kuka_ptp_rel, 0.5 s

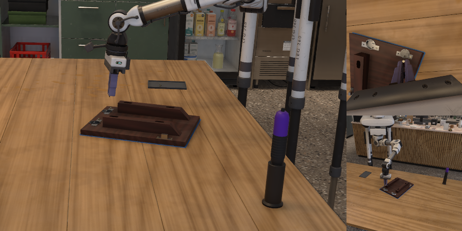R joints -46 102 112 84 76 65 162, 837 64 84, 9 -3 -100, -27 -96 0, 6. Torso joints 634. Base. Camera 1620 1649 591, -51 -80 -31, -85 53 5

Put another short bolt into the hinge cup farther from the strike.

PTP_REL {A1 -0.16, A2 -3.48, A3 2.14, A4 -2.39, A5 3.41, A6 -4.82, A7 -1.06}
GRIP(0.0)
